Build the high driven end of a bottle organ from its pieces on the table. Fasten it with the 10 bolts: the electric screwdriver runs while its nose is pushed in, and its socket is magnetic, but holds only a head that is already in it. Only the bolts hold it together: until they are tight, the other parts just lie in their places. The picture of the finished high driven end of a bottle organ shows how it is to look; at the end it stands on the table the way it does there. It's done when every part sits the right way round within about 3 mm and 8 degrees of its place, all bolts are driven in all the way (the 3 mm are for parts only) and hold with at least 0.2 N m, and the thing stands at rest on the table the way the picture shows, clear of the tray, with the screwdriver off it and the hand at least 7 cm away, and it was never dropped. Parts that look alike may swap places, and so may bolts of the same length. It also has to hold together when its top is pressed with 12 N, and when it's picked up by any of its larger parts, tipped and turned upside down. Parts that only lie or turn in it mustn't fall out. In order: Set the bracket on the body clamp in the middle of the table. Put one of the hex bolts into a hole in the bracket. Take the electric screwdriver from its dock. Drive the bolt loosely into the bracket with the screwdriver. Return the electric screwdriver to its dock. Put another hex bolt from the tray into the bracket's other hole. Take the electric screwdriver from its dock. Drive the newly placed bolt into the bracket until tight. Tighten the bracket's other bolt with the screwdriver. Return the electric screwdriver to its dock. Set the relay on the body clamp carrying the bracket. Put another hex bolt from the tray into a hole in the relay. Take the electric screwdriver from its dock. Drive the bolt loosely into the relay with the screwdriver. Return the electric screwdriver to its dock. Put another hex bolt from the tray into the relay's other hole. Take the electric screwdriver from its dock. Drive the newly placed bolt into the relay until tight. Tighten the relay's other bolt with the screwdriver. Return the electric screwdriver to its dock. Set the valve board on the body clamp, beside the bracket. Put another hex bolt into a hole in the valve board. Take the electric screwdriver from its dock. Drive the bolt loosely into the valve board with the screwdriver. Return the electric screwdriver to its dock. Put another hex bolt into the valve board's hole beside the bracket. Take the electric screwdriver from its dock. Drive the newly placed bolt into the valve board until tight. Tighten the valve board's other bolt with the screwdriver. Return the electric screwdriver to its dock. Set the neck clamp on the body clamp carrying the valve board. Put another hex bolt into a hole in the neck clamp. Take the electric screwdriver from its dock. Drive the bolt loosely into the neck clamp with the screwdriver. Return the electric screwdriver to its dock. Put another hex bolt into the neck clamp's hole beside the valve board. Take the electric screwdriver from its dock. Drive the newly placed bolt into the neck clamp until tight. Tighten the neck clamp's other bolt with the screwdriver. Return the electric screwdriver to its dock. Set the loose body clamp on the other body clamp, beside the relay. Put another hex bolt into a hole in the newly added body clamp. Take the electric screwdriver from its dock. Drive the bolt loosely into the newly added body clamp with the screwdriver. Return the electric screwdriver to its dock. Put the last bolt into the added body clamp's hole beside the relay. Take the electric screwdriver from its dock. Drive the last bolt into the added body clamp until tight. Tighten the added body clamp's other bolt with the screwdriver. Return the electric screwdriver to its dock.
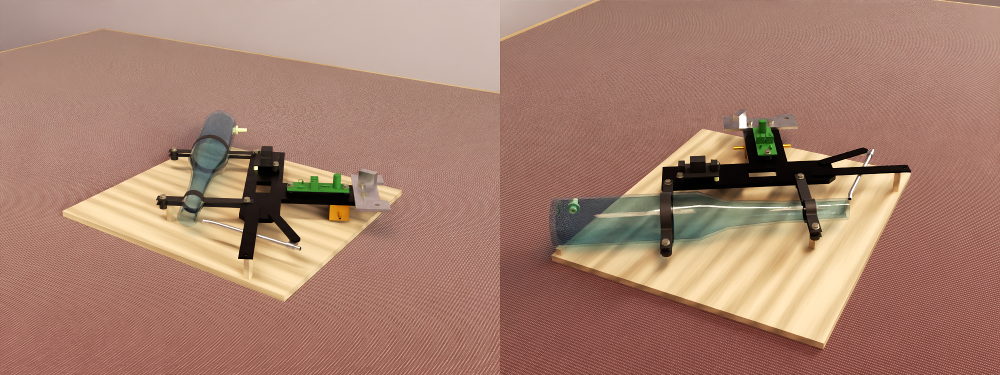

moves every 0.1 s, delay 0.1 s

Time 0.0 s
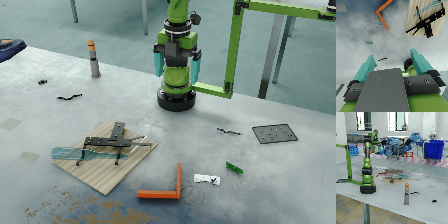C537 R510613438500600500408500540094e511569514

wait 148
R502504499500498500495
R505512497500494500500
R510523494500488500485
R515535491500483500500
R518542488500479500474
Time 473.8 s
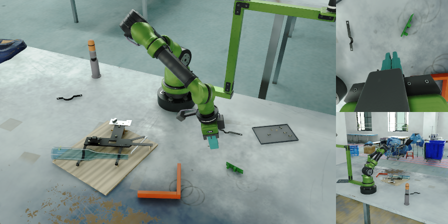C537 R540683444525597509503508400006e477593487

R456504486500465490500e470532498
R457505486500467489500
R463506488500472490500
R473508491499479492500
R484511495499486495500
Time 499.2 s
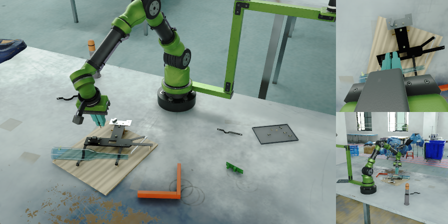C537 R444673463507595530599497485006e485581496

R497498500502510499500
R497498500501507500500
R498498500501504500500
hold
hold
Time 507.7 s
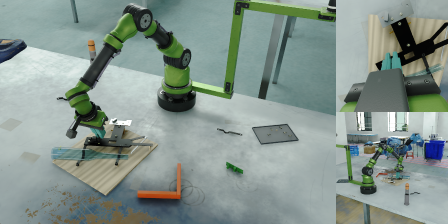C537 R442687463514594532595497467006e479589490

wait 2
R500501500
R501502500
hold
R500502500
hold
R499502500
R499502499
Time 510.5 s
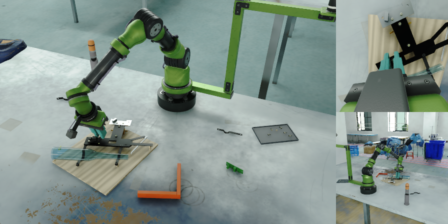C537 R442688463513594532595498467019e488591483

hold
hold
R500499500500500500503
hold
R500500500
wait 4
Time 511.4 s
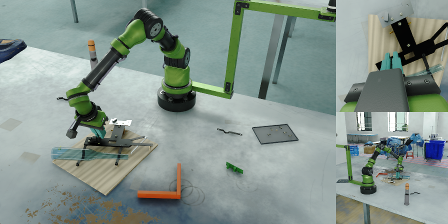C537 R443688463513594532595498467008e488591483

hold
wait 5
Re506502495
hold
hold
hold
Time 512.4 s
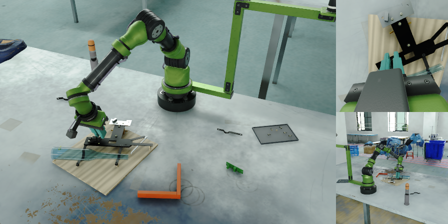C537 R443687463513594532595498468011e489591482

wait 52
R500498500
R500491501
R499483503500500500503
R498481510499497500500
R497483520498493500508
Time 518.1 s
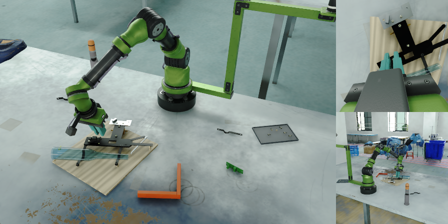C537 R442685463513594532595498467011e490590483

R495484534497489500500
R493483543497486500505
R492482548497485500500
R491482549498485499506
R491483549498484500500
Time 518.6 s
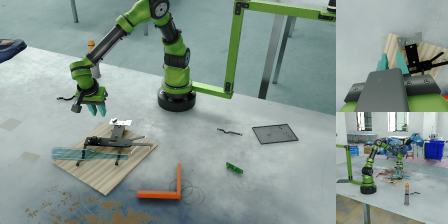C537 R439674482507595529599497488024e493578497

R490483549498484500505
R489483550498484500500
R488483552499484500506
R489485551499484501500
R490486550499484501505
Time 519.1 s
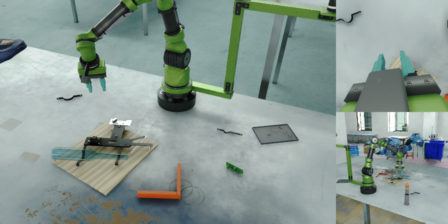C537 R433665508499597526598496518041e497570516

R491487549499484501500
R491488549500484501505
R490488550500484501500
R489488550500484501506
R489489549501483501500
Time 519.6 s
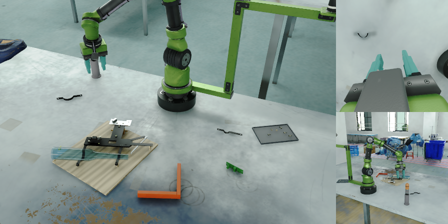C537 R427658535490597522589499546051e502567530

R489491548501483501500
R489490549501483501500
R489489550501483502503
R489490550502483502500
R489491550502484502500
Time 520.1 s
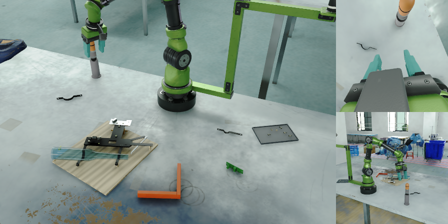C537 R421653561481597518570501571060e501567532

R489494549502484502500
R490499544502485502497
R490510531502489502507
R491521518502494501505
R491526509
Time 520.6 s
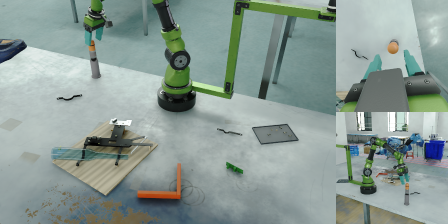C537 R415651584474596514551501586060e488570532

R491527505500499500506e475510497
R493526504e475511495
R495525504
R497520503e484509497
R498513502
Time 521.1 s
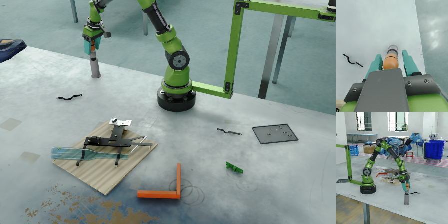C537 R411666588473595514548500588053e475576532

R499506500
R500502500500500500503
hold
hold
hold
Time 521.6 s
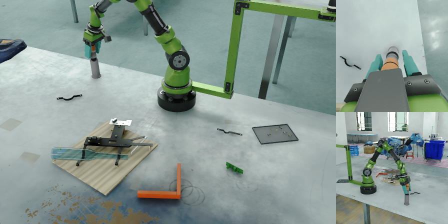C537 R410670589473595514548500588054e472577531

R499500500500500500496
hold
R500500500
hold
hold
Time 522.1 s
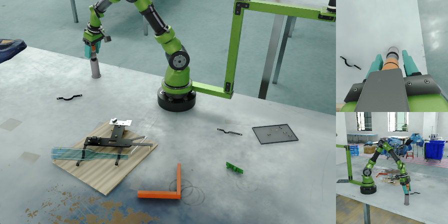C537 R410670589473595514548500588052e472578531

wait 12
R499499499501500501500
R499498499501500501460
R499499499500500500460
R499500499500500500460
R500500499500500500460
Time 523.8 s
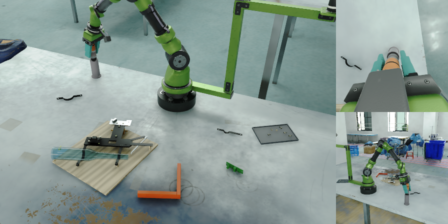C537 R410669588473595515548500588036e473577531

R500500500500500500490
R500500500500500500490
R500500500500500500490
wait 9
Re503498504
hold
hold
hold
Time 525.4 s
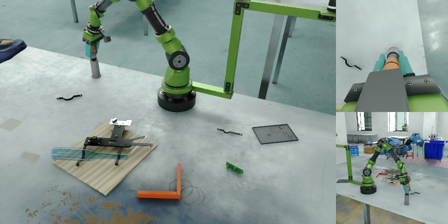C537 R410669588473595515548500588035e473577531

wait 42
R500493500
R500483500
R500472501
R500465502
R500462501
R501461499
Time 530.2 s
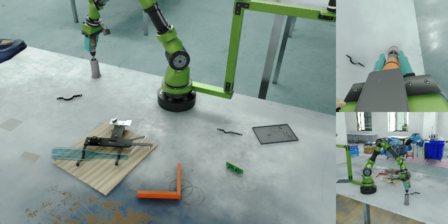C537 R410661588473595515548500588035e478574531

R502464496
R502469491500499500500
R504479477500498500500
R507489460500496500500
R508496451500495500500
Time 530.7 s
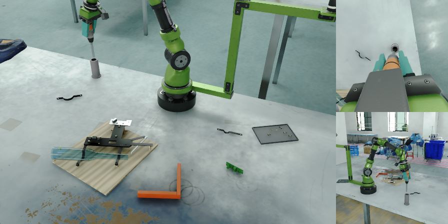C537 R411642586473595515547500588035e488570530

R509498450499494499500
R509498450499494499500
R510499450500494500500
R511500450500495500500
R512500451499495499500
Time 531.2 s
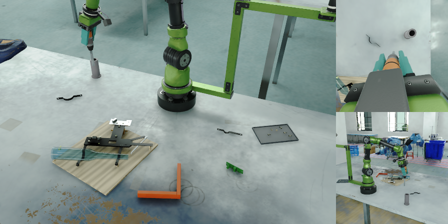C537 R416641557471595512537499593035e507567537

R511500451499494499500
R511500451500494500500
R511501450500495500500
R512502449499495500500
R512503449499494500500
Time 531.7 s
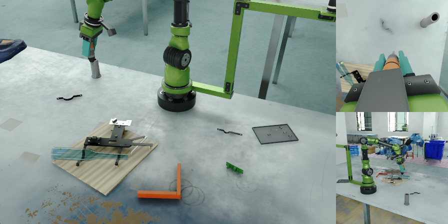C537 R423641531471595509528499596035e514567542

R511504448500494500500
R510506448500494500500
R510507449500495500500
R510507450499495500500
R510506449499494500500
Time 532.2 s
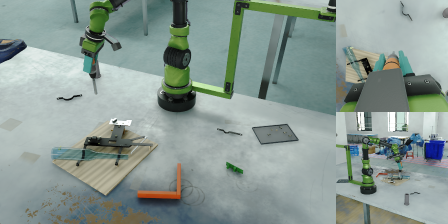C537 R429644504470595506518499598035e511567538

R509505450500494500500
R508506451500495500500
R508507453499495500500
R508508454499494500500
R508508460500495500500
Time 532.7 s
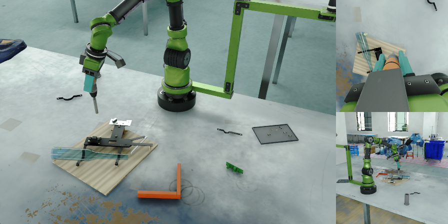C537 R434647480469595503509499600035e505567526

R508508467500496500500
R507506475
R504504483500498501500
R503502490
hold
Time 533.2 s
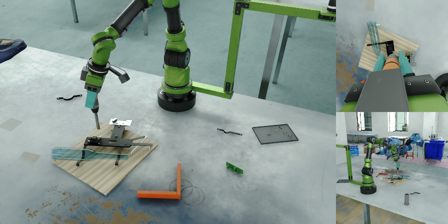C537 R439652461469595501501499600035e503569517

hold
hold
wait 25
R500500500
R500507500
R500514500
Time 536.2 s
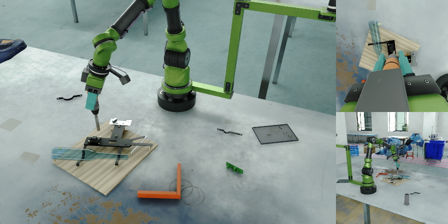C537 R439652460468595501501499600035e502569516

R500514501
R501511501
R501507500
R500504499
R500502500
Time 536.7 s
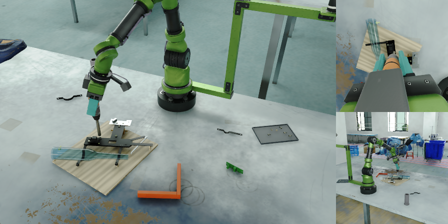C537 R439658460468595501501499600035e502570514

hold
hold
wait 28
R501498499
hold
R500499500
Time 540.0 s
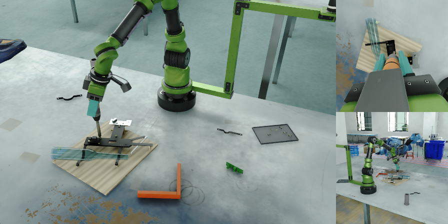C537 R439659460468595501501499600035e501570514

hold
hold
R500500500
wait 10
R500501500
R500502500
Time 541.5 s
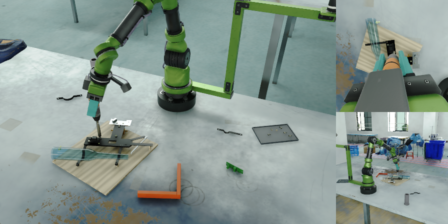C537 R439659460468595501501499600035e501570514

R500502500
R500501500
hold
R500500500
hold
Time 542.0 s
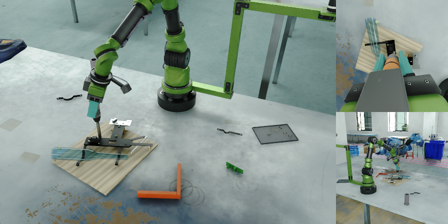C537 R439660460468595501501499600035e501570513

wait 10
R500501500
R500502500
R500503500
R500504500
R500505500
R500505500
hold
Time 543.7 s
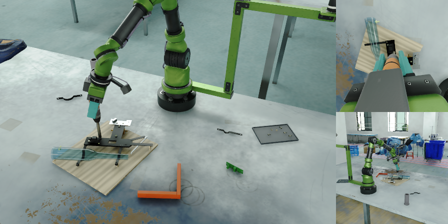C537 R439661460469595501501499600035e501570513

R500504500
R500504500499500500500
hold
R500504500
hold
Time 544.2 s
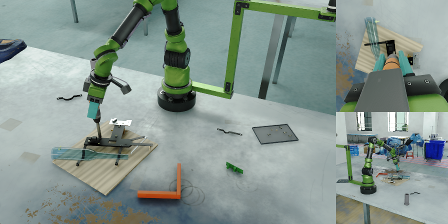C537 R439661460469595501501499600035e501570513

hold
R500504500
hold
R500504500
hold
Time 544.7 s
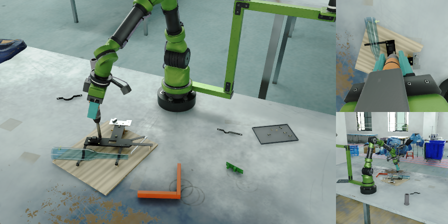C537 R439661460469595501501499600035e501570513

R500504500
hold
R500504500
hold
R500505500
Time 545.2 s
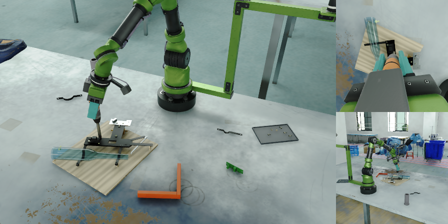C537 R439661460469595501501499600035e501570513

hold
hold
hold
hold
hold
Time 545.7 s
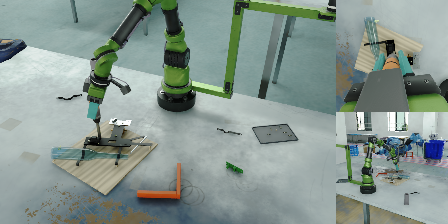C537 R439662460469595501501499600035e501570513

hold
R500504500
hold
hold
hold
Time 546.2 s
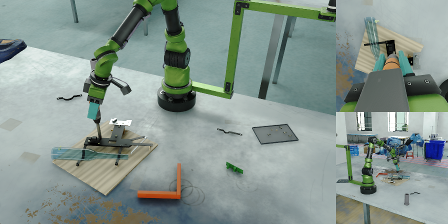C537 R439662460469595501501499600035e501570513

hold
hold
hold
hold
hold
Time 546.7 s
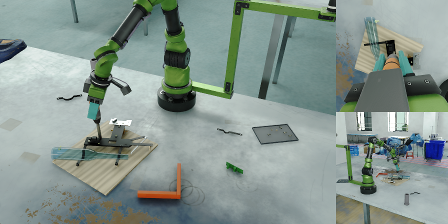C537 R439662460469595501501499600035e501570513

hold
hold
hold
hold
hold
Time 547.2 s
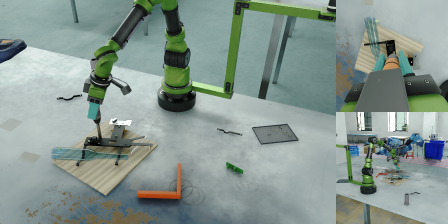C537 R439662460469595501501500600035e501570513

hold
hold
hold
R500501500
R500499500
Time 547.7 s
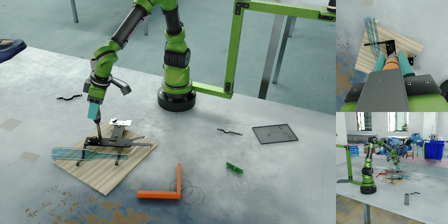C537 R439662460469595501501500600035e501570513

R500499500500497500500
R500500499500495500500
R500499499500496500500
R501498500
R500497500
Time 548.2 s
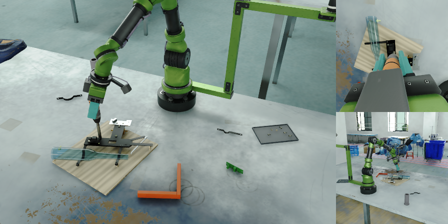C537 R439661460469595499496499600035e501570513

R500496500
hold
hold
hold
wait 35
R500494500
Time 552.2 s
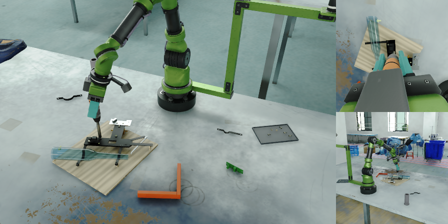C537 R439660460469595499496500600035e501570514

R500487500
R496484497
R491484495
R485489492
R481494490
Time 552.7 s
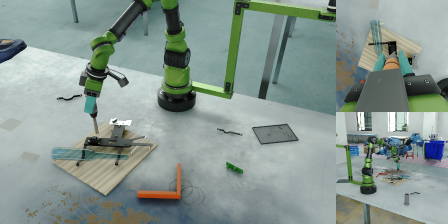C537 R436654459469595499496500600035e501570515

R483498491
R488499494
R493499497
hold
hold
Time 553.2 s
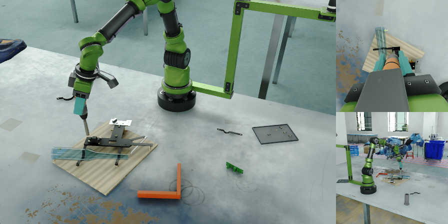C537 R430653455469595499496500600035e497572509

hold
Re503500497
hold
hold
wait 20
R500504500
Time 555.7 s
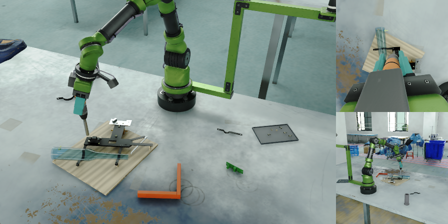C537 R430653455469595499496500600035e498572509

R500510500
R500512500
R500511500
R500508500
R500505500
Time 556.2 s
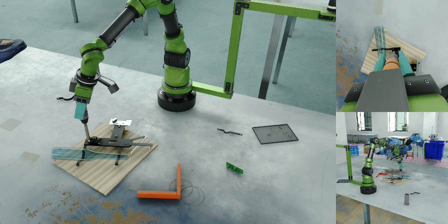C537 R430659455469595499496500600035e498573507

R500502500
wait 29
R500500500
R500501500
R500502500
R500502500
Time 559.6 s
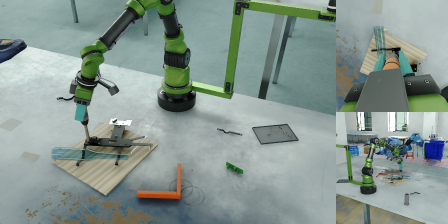C537 R430660455469595499496500600035e497573507

R500502500
R500503500
R500504500
R500505500
R500505500
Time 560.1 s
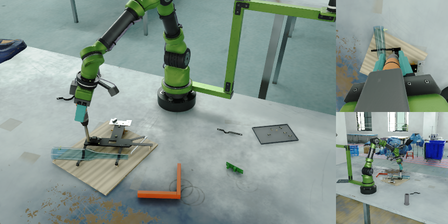C537 R430660455469595499496500600035e497573506

R501506500
R501506500
hold
hold
hold
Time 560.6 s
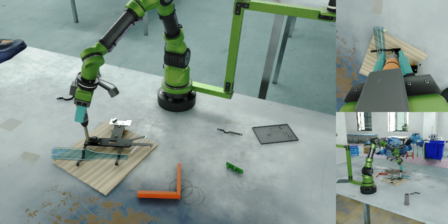C537 R429661455468595499496499600035e497573506

R501505500
hold
hold
R500504501
hold
